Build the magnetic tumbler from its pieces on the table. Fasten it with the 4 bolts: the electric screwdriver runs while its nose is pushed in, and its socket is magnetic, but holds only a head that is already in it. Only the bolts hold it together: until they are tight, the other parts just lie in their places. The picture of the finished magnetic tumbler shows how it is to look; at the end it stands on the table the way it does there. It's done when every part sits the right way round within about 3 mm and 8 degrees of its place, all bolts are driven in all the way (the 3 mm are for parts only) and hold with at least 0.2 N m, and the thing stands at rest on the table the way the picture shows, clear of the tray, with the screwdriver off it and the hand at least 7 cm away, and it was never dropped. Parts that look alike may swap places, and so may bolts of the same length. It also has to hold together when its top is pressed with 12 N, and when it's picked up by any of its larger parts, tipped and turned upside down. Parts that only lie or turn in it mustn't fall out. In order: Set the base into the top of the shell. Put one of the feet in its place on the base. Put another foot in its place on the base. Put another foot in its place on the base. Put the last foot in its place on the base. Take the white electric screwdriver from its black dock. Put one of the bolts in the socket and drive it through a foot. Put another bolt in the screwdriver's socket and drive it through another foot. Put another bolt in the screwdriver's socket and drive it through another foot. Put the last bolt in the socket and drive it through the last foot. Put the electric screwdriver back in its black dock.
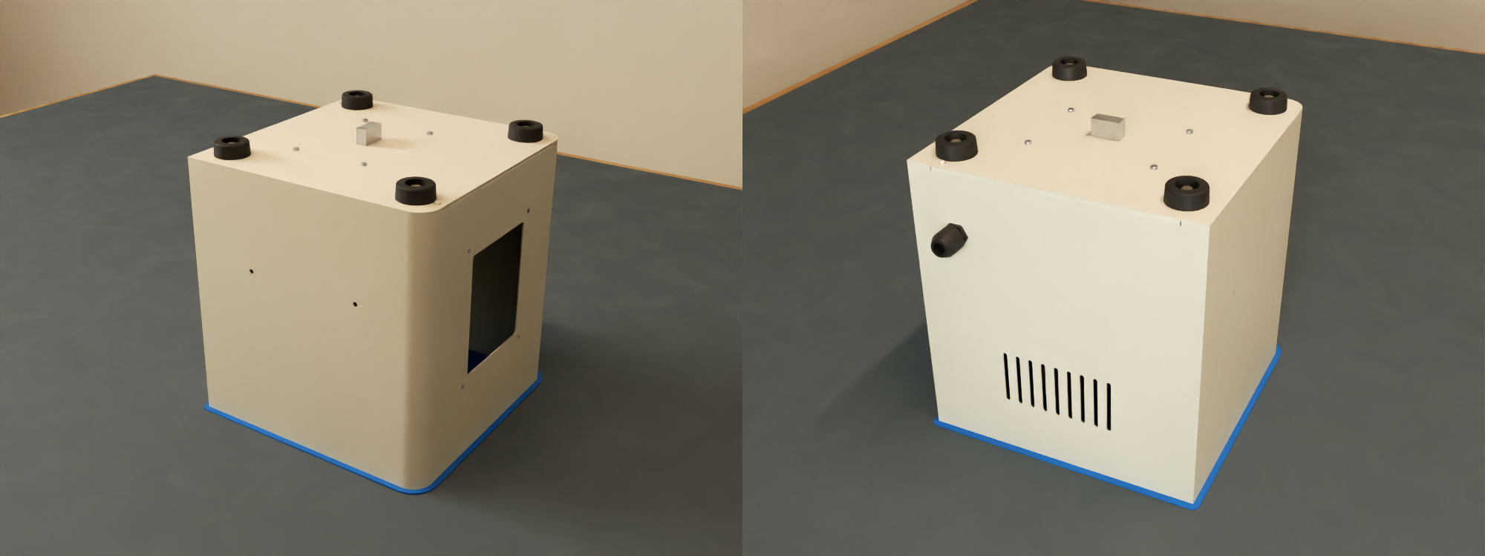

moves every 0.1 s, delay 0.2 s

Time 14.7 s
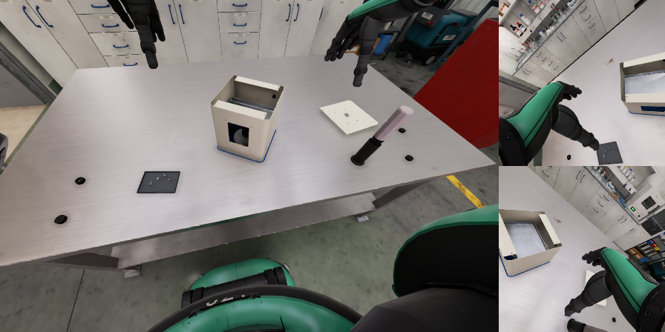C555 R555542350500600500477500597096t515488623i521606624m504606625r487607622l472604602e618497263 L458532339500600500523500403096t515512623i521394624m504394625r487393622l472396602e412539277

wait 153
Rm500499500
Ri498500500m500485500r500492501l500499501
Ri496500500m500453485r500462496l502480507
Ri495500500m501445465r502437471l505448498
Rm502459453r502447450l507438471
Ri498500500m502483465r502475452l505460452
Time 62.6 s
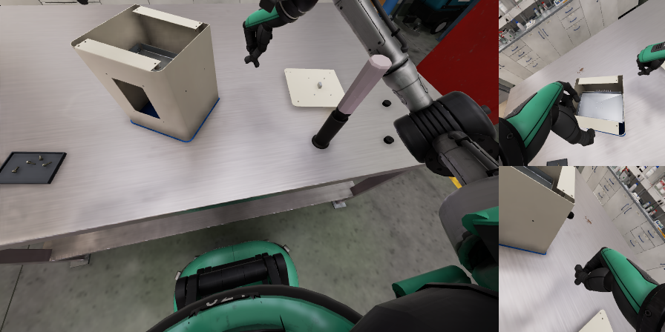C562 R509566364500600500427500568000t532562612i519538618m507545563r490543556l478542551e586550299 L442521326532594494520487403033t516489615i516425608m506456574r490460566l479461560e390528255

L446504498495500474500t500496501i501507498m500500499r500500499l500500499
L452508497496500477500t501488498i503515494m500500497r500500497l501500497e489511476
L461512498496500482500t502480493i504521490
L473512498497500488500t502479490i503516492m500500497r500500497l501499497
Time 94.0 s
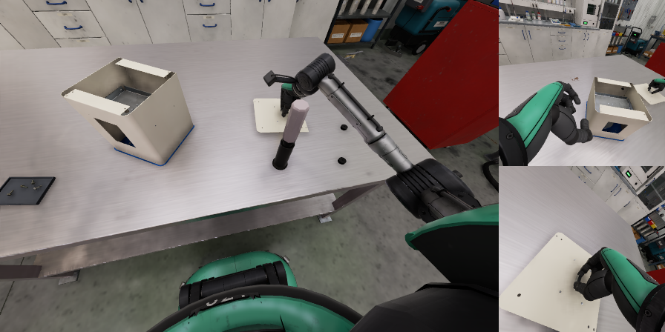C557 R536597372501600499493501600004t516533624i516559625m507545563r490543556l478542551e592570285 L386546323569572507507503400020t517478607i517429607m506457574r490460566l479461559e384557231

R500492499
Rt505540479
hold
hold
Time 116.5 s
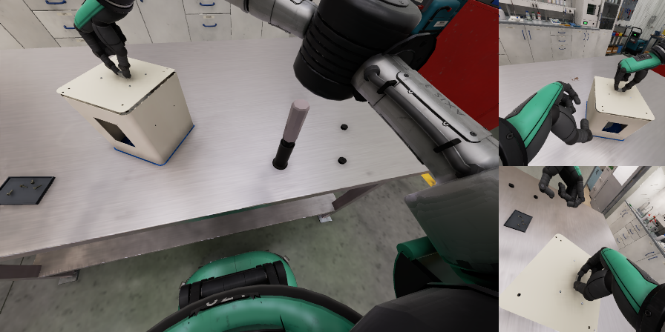C557 R429554346496600499405497532003t516534624i516559625m507545563r490543556l478542551e530519306 L386546324569572507507503400020t517478607i517429607m506457574r490460566l479461559e385557231

hold
hold
hold
hold
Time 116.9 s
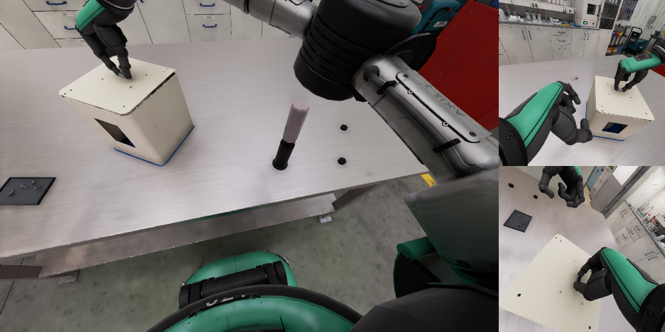C557 R429554346496600498405497532003t516534624i516559625m507545563r490543556l478542551e530519306 L386547324569572507507503400020t517478607i517429607m506457574r490460566l479461559e385557231

hold
hold
hold
hold
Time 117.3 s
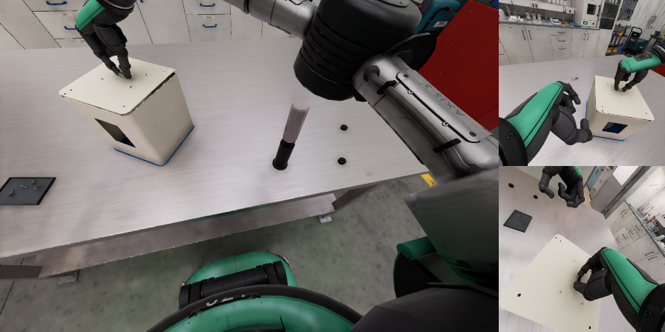C557 R429554346496600498405497532003t516534624i516559625m507545563r490543556l478542551e530519306 L386547324569572507508503400020t517478607i517429607m506457574r490460566l479461559e385557231

hold
hold
hold
R500499500
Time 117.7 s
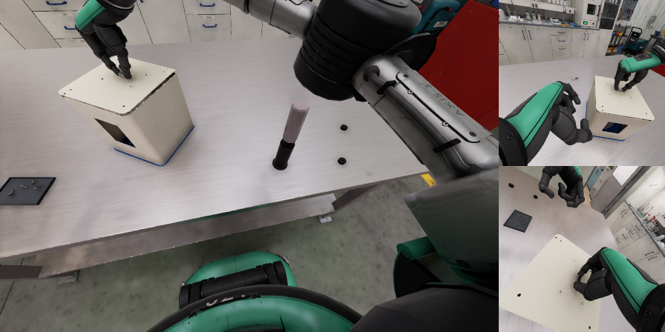C557 R429554346496600498405497532003t516534624i516559625m507545563r490543556l478542551e530519306 L386547324569572507508503400020t517478607i517429607m506457574r490460566l479461559e385557231

R500500500
R500500499
R501499499
R501499499
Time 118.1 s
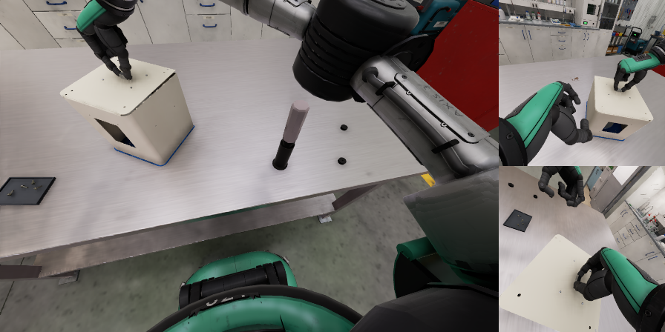C557 R429555346496600498405497532003t516534624i516559625m507545563r490543556l478542551e530520306 L386547324569572507508503400020t517478607i517429607m506457574r490460566l479461559e385557231

R501499499
R501499499
R501499500
R500499500
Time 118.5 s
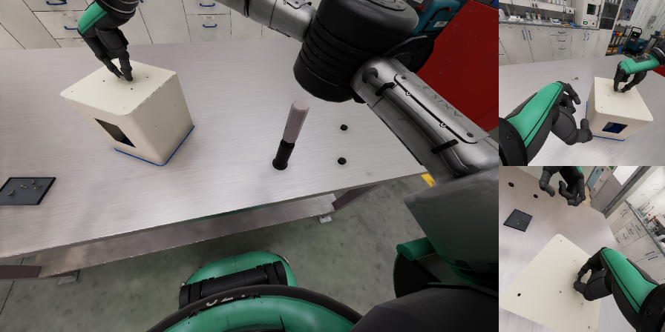C557 R429556346496600498405497532003t516534624i516559625m507545563r490543556l478542551e530520306 L386547324569572507508503400020t517478607i517429607m506457574r490460566l479461559e385557231

R500500499
hold
R501501499
hold
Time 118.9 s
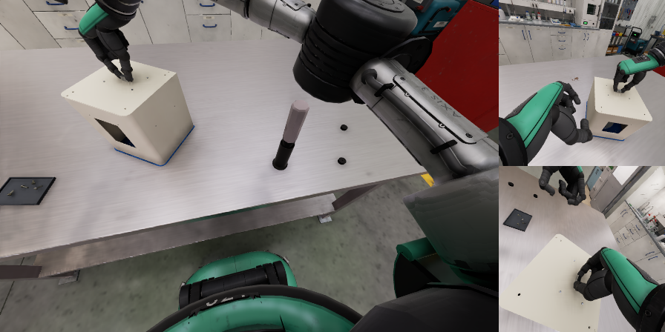C557 R429556346496600499405497532003t516534624i516559625m507545563r490543556l478542551e530520306 L386546324569572507508503400020t517478607i517429607m506457574r490460566l479461559e385557231

R500497500
hold
R500498499
hold
hold
